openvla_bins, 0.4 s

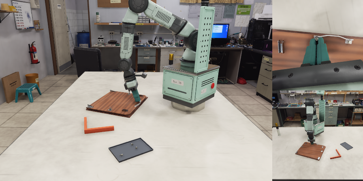R 9 51 1235, 32 91 28, -10 33 -94, 6. Camera 487, 1 -94 -33

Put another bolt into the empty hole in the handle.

128 128 128 128 128 128 28
